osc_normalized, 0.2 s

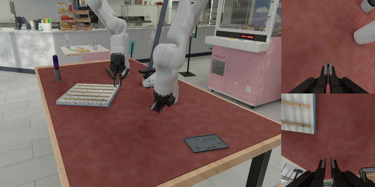R 350 277 144, 18 38 -91, -91 42 0, 12. L 260 544 88, -22 -47 -86, -91 -22 36, 2. Camera 730 1251 489, -44 -82 -36, -88 47 0

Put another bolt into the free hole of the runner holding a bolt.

[-0.001, 0.007, -0.010, 0.000, 0.000, 0.000, 0.71, 0.116, -0.223, 0.024, -0.203, -0.054, -0.180, 0.99]
